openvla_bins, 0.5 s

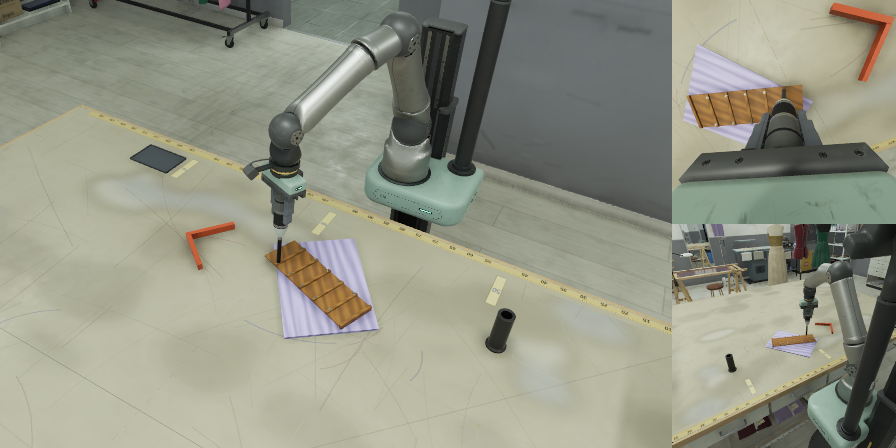R -130 -24 1344, -11 79 61, -64 -52 56, 36. Base. Camera 1030, 5 -76 -65

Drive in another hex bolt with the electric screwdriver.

149 121 147 97 103 155 0 128 128 128
